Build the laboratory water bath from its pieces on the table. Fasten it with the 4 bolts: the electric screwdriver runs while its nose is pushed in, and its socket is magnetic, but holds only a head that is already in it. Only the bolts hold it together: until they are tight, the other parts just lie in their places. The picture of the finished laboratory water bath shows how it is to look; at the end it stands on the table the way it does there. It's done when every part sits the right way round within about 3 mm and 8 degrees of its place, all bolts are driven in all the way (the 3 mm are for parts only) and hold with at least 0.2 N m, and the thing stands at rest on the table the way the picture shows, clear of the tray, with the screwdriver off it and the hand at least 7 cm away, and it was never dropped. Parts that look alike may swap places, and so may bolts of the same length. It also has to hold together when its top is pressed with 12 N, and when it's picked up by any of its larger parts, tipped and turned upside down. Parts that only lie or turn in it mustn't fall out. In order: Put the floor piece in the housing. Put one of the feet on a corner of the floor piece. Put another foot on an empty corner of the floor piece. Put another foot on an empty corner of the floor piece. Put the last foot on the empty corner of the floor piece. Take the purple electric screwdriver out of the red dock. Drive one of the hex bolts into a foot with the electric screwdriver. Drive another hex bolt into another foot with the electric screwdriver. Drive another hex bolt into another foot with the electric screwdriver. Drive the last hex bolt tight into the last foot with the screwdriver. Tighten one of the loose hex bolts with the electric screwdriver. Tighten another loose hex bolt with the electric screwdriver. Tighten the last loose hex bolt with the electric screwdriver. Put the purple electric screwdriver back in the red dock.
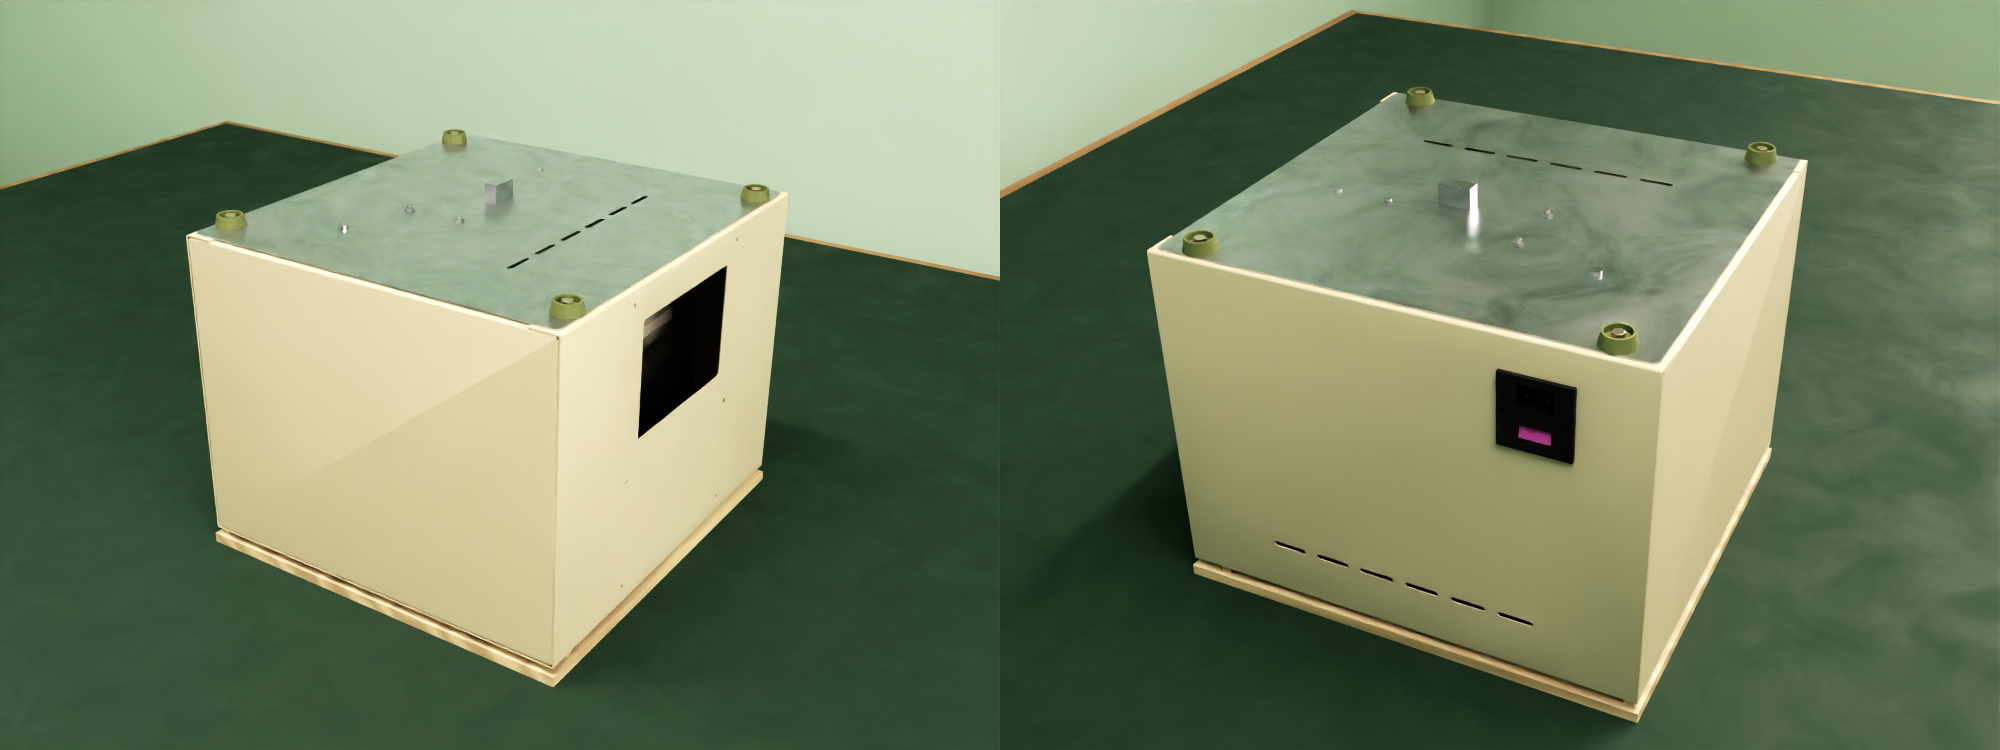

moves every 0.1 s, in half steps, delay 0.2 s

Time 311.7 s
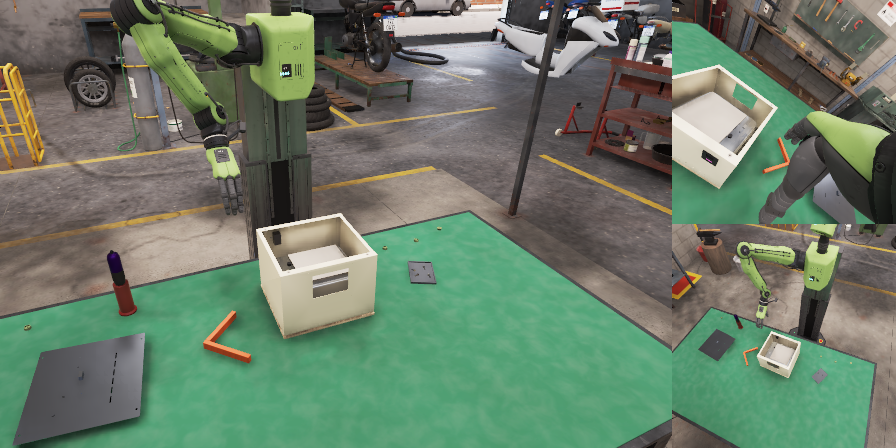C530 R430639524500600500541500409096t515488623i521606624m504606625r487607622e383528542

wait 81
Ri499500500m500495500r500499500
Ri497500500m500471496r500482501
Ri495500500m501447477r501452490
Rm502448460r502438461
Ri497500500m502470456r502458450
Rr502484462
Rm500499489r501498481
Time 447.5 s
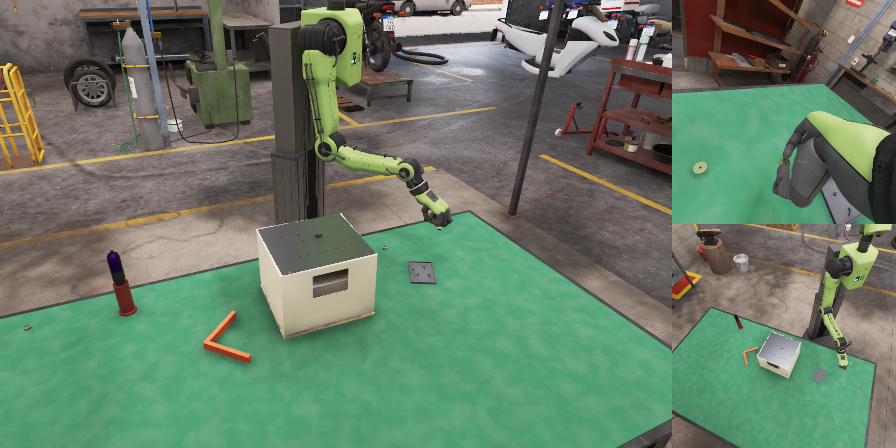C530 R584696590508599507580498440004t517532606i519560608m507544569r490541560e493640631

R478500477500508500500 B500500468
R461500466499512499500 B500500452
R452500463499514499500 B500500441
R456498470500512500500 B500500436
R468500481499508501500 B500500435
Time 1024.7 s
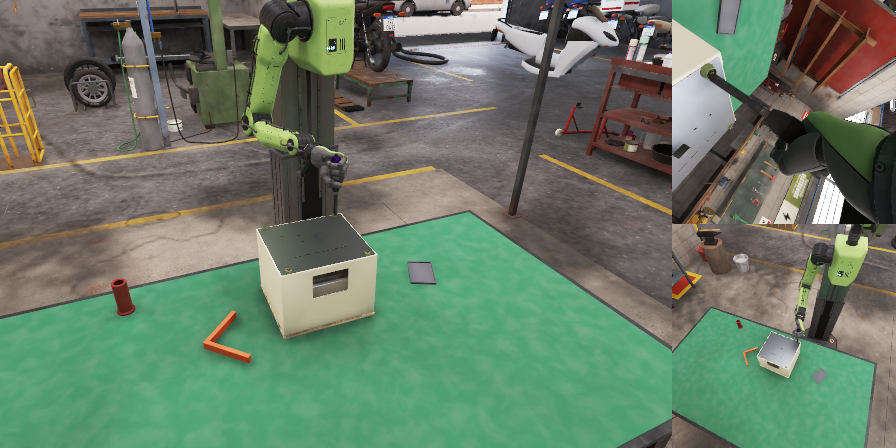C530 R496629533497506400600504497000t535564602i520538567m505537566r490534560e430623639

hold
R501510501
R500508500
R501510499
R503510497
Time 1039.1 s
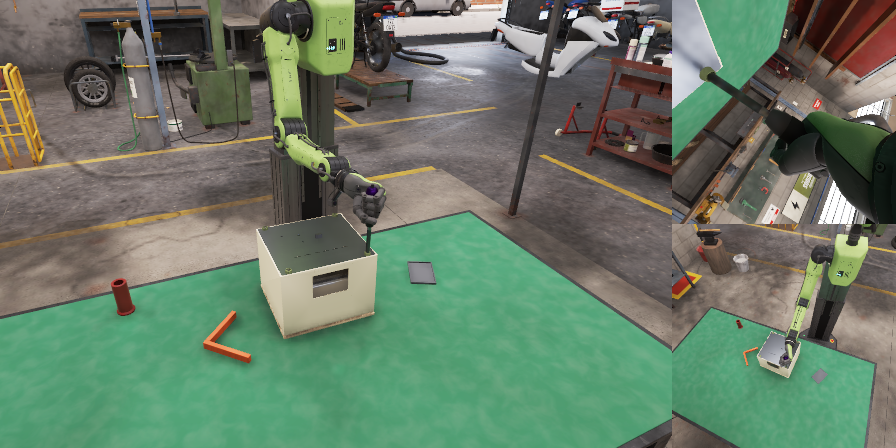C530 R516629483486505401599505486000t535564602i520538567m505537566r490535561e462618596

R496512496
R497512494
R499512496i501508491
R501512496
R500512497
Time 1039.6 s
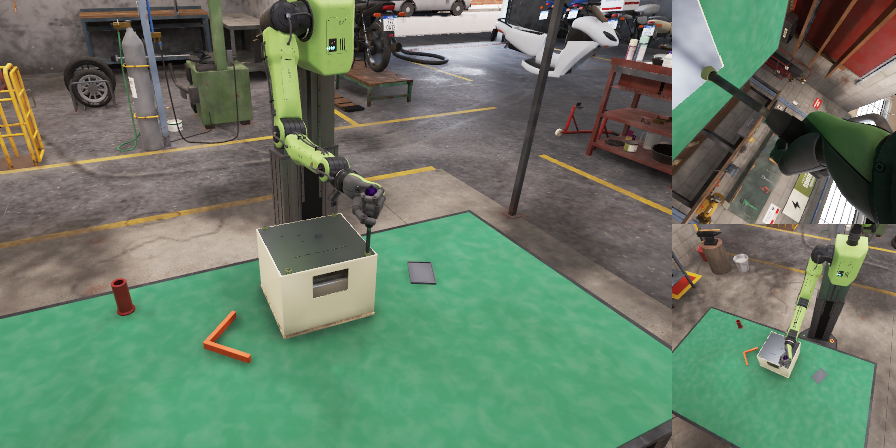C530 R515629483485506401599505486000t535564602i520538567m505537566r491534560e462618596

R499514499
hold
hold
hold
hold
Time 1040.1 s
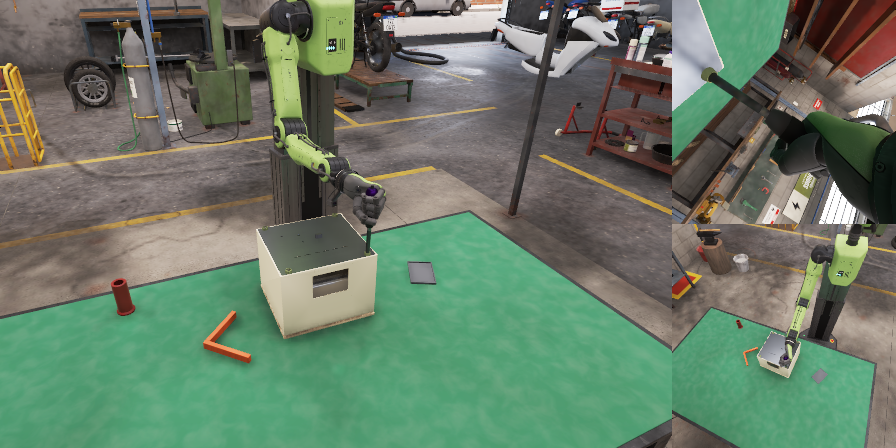C530 R516630483486506401599505486000t535564602i520538567m505537566r491535560e462618596

hold
hold
Ri502508491
hold
hold
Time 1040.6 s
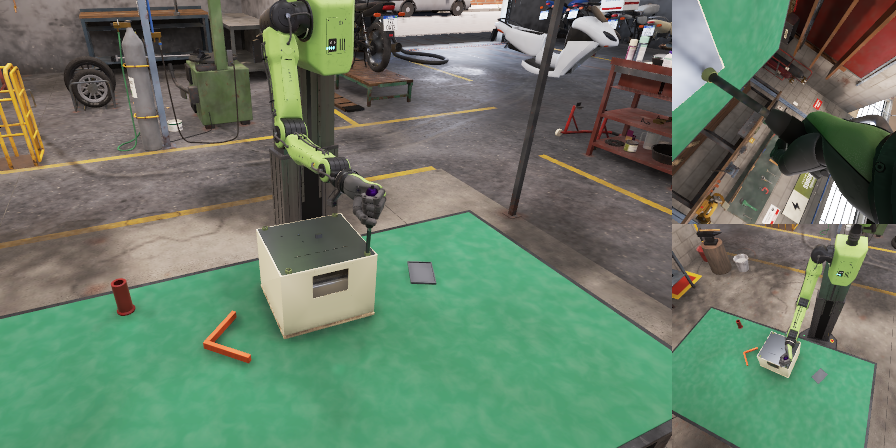C530 R516630483486506401599505486000t535564602i520538567m505537566r491535560e462618596

Ri501508491
hold
hold
hold
hold
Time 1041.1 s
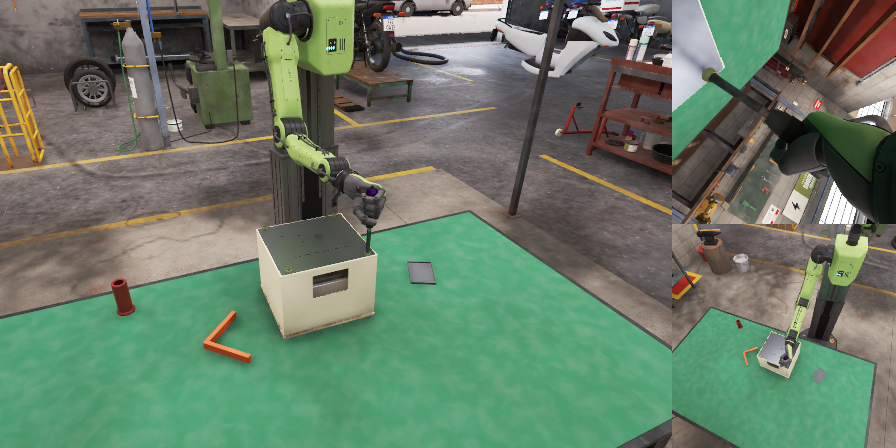C530 R516630483486506401599505486000t535564602i520538567m505537566r491534560e462618596

hold
hold
hold
hold
hold
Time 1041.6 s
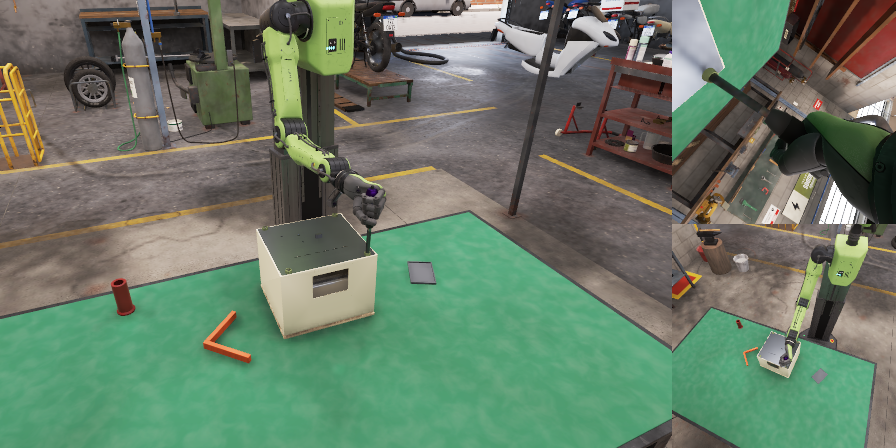C530 R516630483486506401599506486000t535564602i520538567m505537566r491535560e462618596

R496512496i500508491r499510493
hold
R494512494
Rr499509492
Ri501508490
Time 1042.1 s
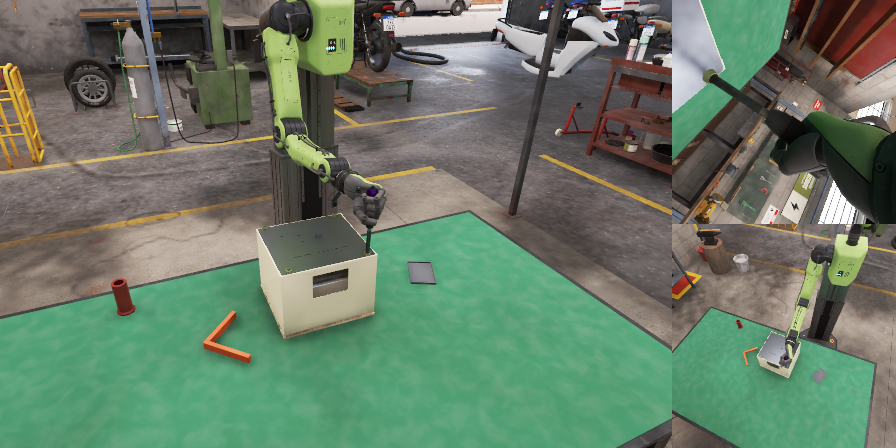C530 R516630484486505401599506486000t535564602i520539567m505537567r490535561e463619597

hold
hold
Rr500509492
hold
hold
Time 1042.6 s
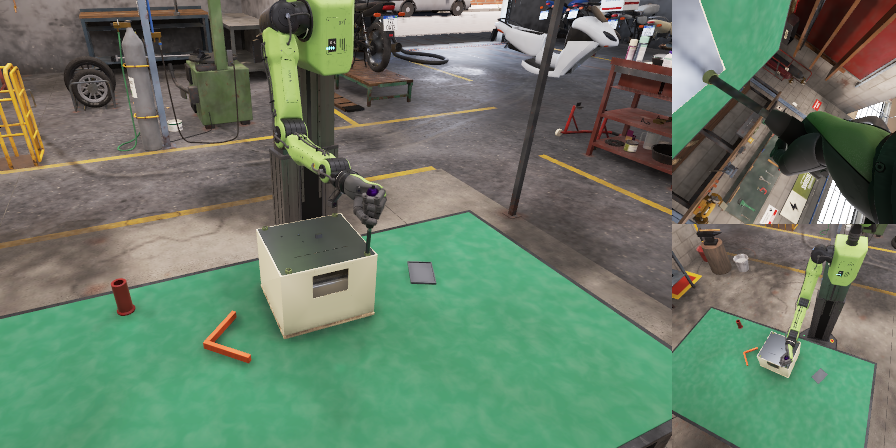C530 R516630484486504401599506486000t535564602i520538567m505537567r490535561e463619597

hold
hold
Ri502508490
hold
hold
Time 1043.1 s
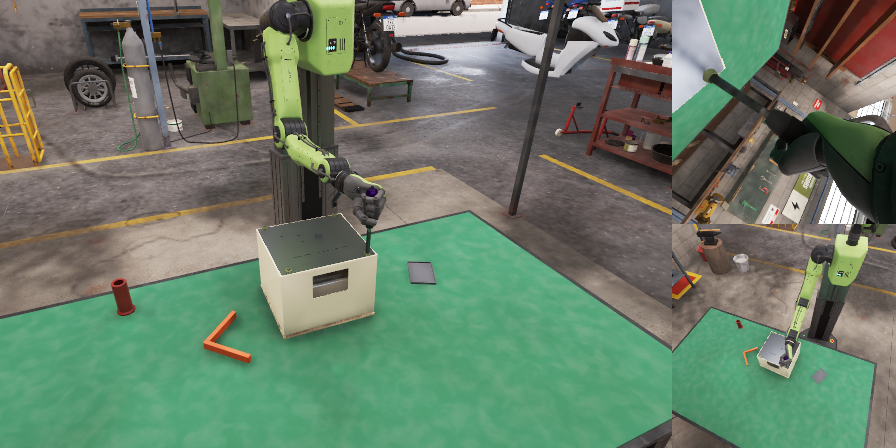C530 R516630483486505401599505486000t535564602i520538567m505537566r490534560e462618596

hold
hold
hold
Ri501508491
hold
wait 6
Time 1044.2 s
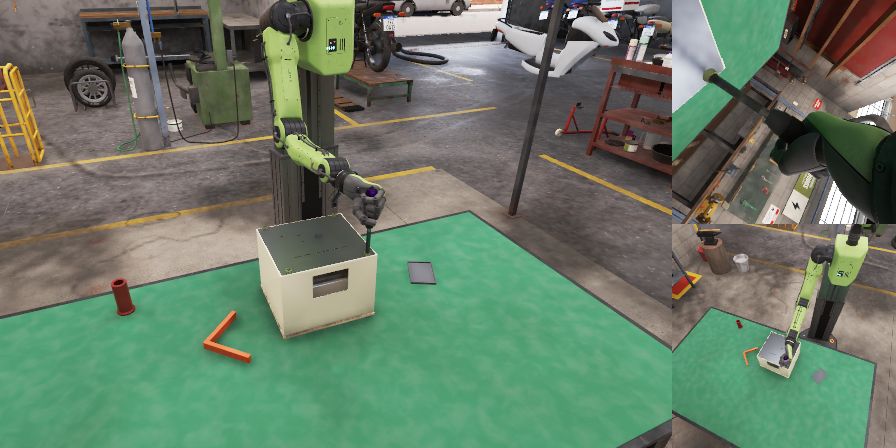C530 R516630483486506401599505486000t535564602i520538567m505537566r491534560e462618596

Ri500508491
hold
hold
R497512497
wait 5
Ri501509491
hold
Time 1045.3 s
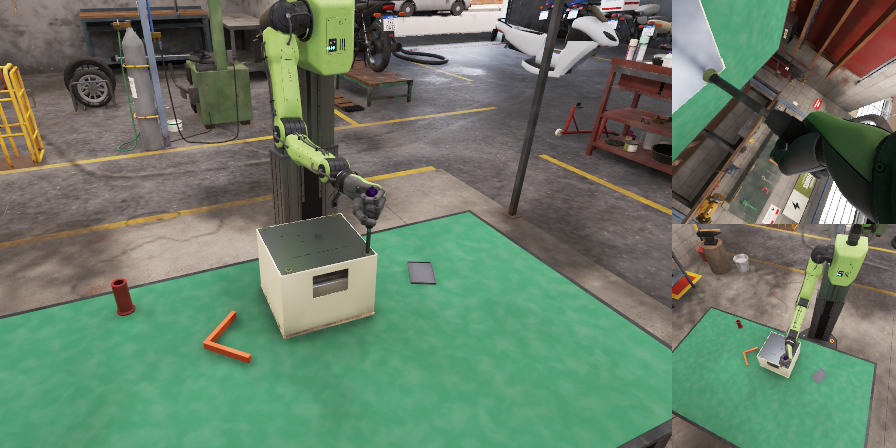C530 R516630483486506401599505486000t535564602i520538567m505537566r491534560e462618596

hold
hold
Ri502508491
hold
hold
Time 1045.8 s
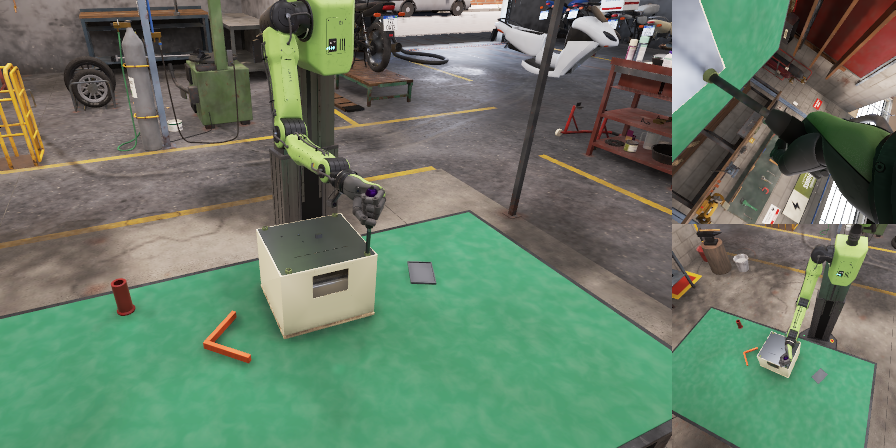C530 R516630483486506401599505486000t535564602i520538567m505537566r491534560e462618596

hold
hold
hold
hold
hold
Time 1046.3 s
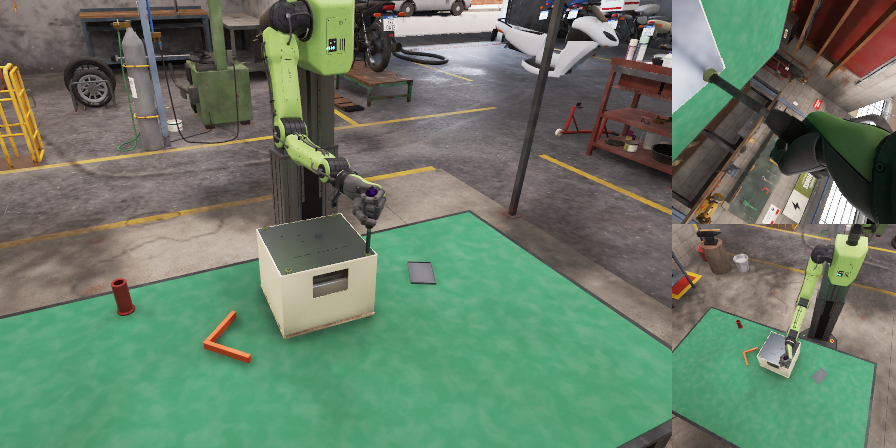C530 R516630483486506401599505486000t535564602i520538567m505537566r491534560e462618596

Ri501509491
hold
hold
Rr499510493
hold
hold
hold
Ri500509491
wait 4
Ri501508491
hold
hold
Ri502508491
Rr500510492
hold
hold
hold
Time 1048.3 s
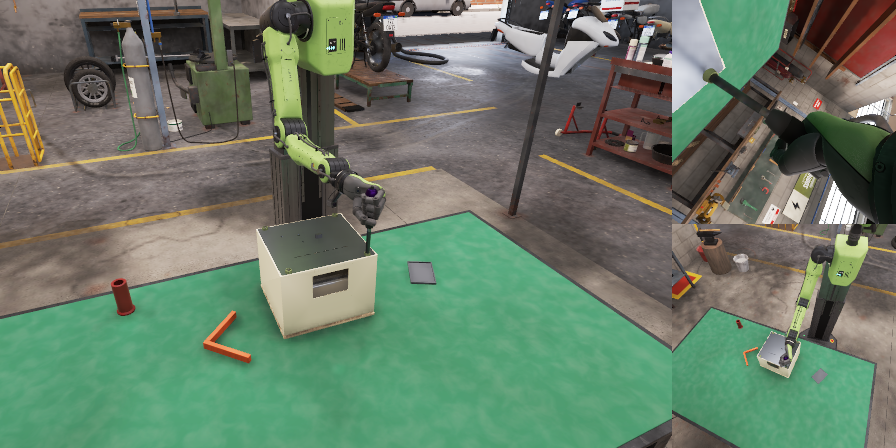C530 R516630483486506401599505486000t535564602i520538567m505537566r491534560e462618596

hold
hold
hold
hold
Ri500509491
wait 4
R497490494
R497458491497500497500i501508491
R503430477493500490500
R509414460489502486500
R506436446489502486500i501508491r499510493
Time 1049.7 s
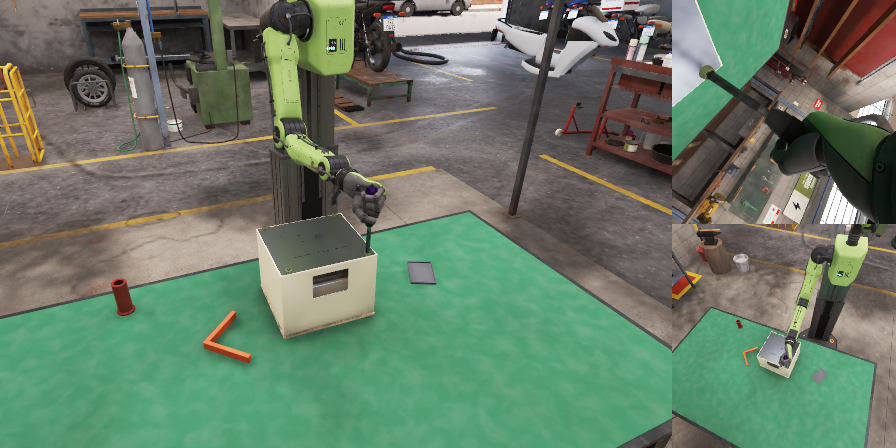C530 R516627483486505401599505486000t535564602i520538567m506537566r491534560e462618596

R502468436489502489500
R500490452492502494500
R500496480
hold
hold
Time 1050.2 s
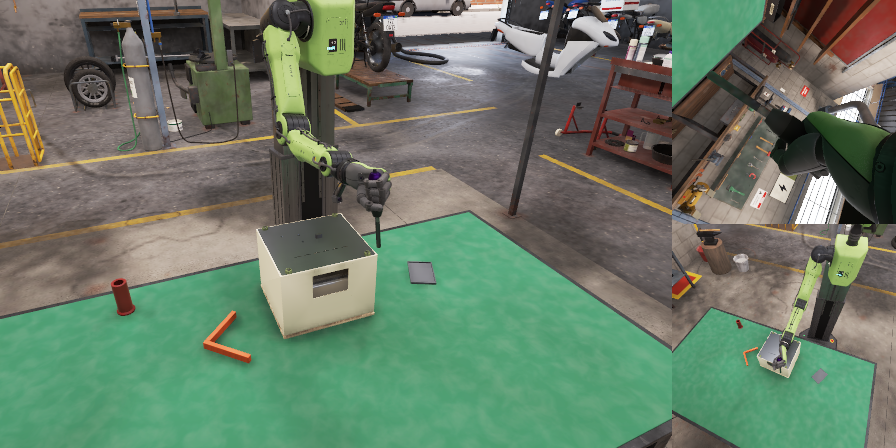C530 R517613469484497401598493484000t535564602i520538567m506537567r491535561e466611585

R501498504
R500500500 B500500498
R489500497503502500500 B500500487
R458498491 B500500470
R421498488501506501500i501508490 B500500453
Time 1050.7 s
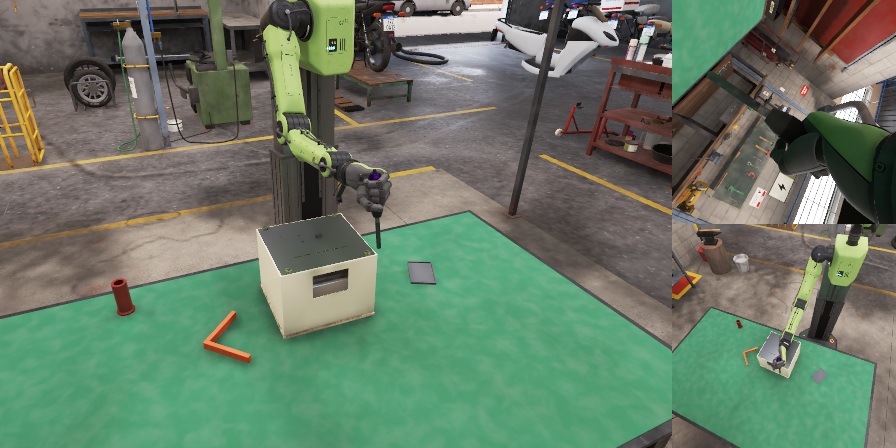C530 R516613469484496401598493484000t535564602i520538567m506537567r491535561e466611584

R404498491501506501500 B500500442
R415496496503506500500 B500500438
R450498501r498510493 B500500442
R494498500 B500500451
R537498497500498500500 B500500467
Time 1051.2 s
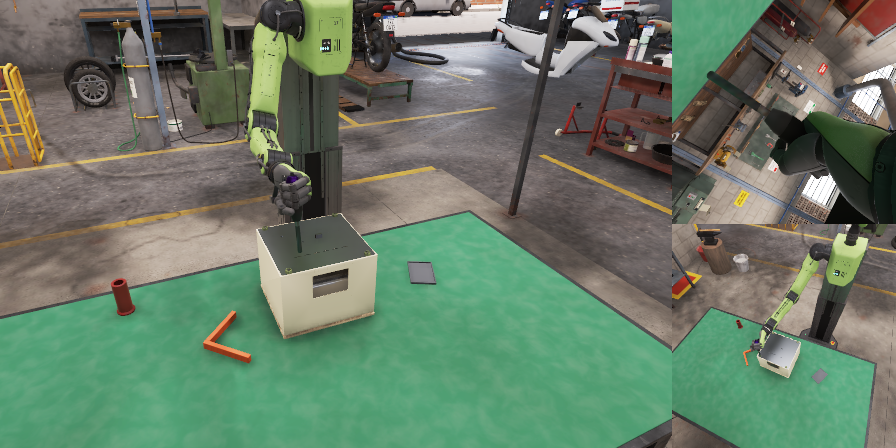C530 R462613465463498407593494463000t535564602i520538567m506537566r491534560e439611589

R574498492499496499500 B500500485
R593500489499494499500
R588498489500494500500r500510493
R559498495500496500500
R528498500
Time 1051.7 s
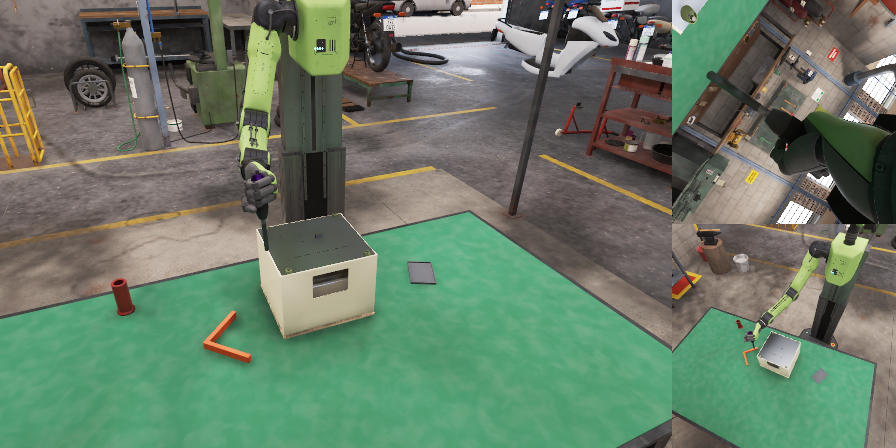C530 R454613467456497410590493456000t535564602i520538567m506537566r490534561e440611592

R507500504
hold
hold
hold
hold
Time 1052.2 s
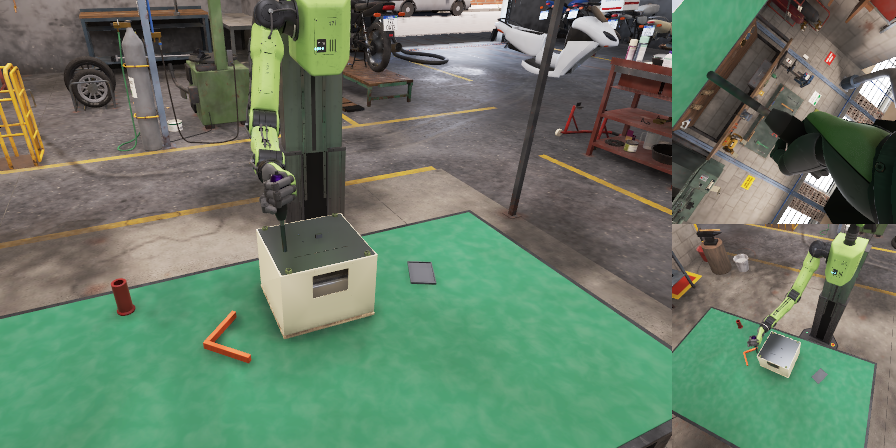C530 R459613467457497410590493457000t535564602i520538567m506537566r491535561e443611592

hold
hold
hold
hold
hold
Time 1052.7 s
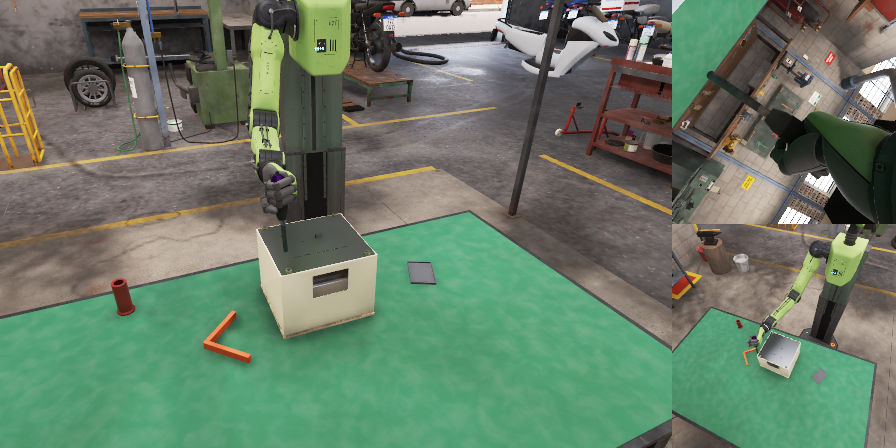C530 R459613467457497410590493457000t535564602i520538567m506537566r491535561e443611592

hold
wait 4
R506500494503500500500
R519508479508500500500
R526522472514502500500
R517542486514500506500r499509492
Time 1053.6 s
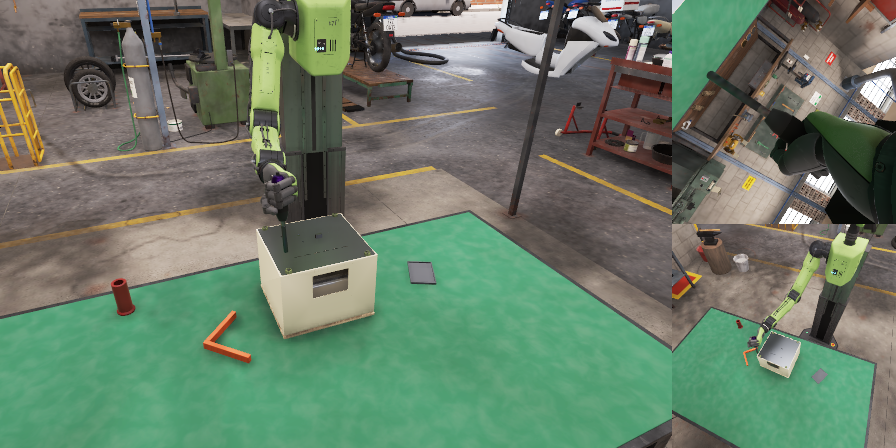C530 R460613466457498410590494457000t535564602i520538567m506537566r491535561e443611591

R504552504514500509500
R498544513510500507500
R499528510507500504500
R500514506r499510493
hold
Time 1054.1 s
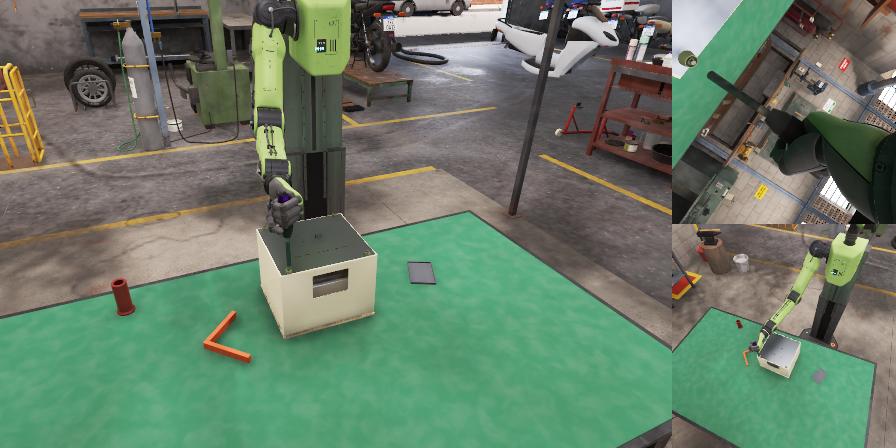C530 R462625464456506410590504456000t535564602i520538567m506537566r490534560e447608588

hold
hold
hold
hold
hold
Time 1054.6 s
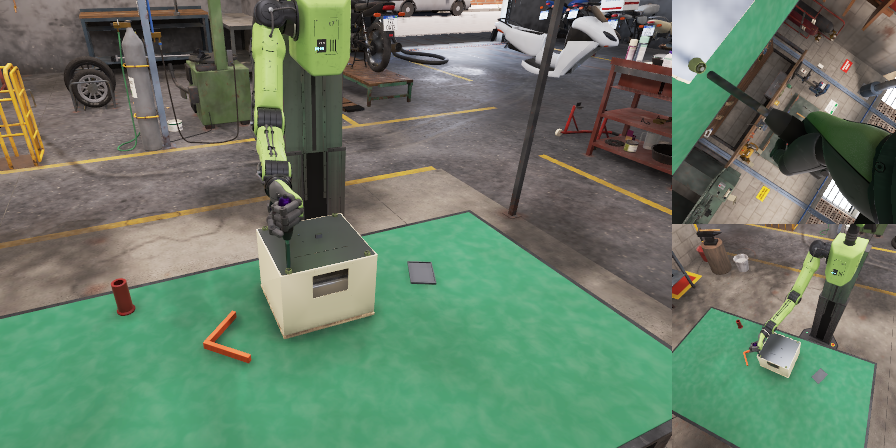C530 R462626464456506410590505456000t535564602i520538567m506537566r490534560e447608588

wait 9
Ri500508491
hold
hold
Rr499510494
hold
R501502501i501508491
R501506504r499510493
R501508504
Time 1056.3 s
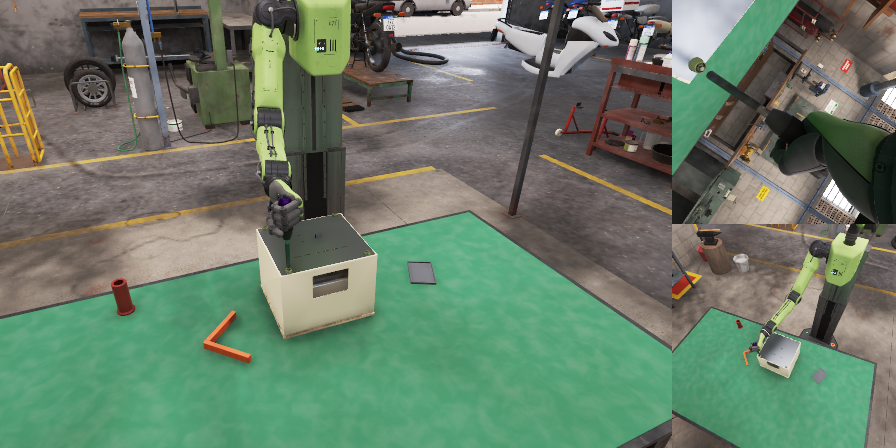C530 R462626464456506410590505456000t535564602i520538567m505537566r490535561e447608588

R500508503
R500506500
R500506500
R500506500
R500510500
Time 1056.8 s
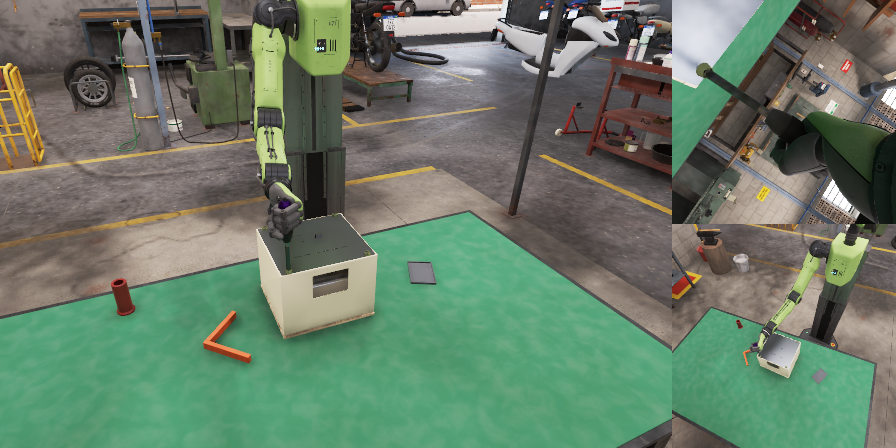C530 R462628464456506410590505456000t535564602i520538567m505537566r490535561e447608588

R499514499
R499516499
R499514499
R500512497
hold
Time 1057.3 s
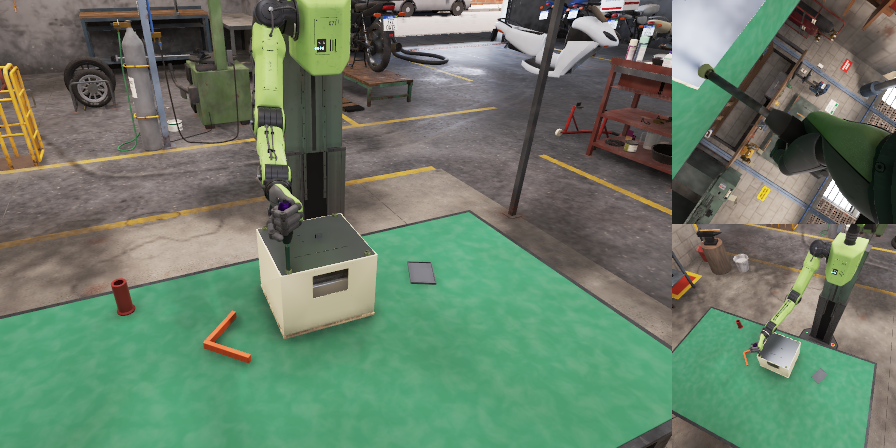C530 R462629464456506410590504456000t535564602i520538567m505537566r490535561e448607587

R500510500r500509492
R499510501
R496510501
Ri502508491
R494510500
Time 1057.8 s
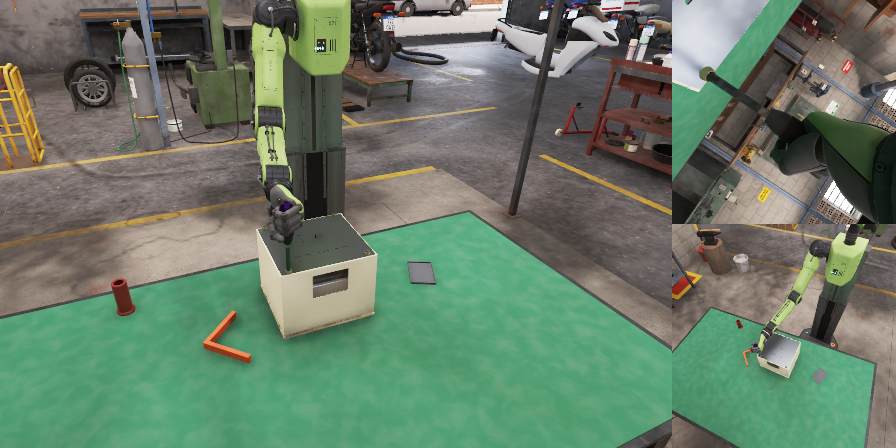C530 R463629464456506410590505456000t535564602i520538567m505537566r491535560e448608587

R493510499
R492512497i501508491
R493512496
R496510496
R497510494
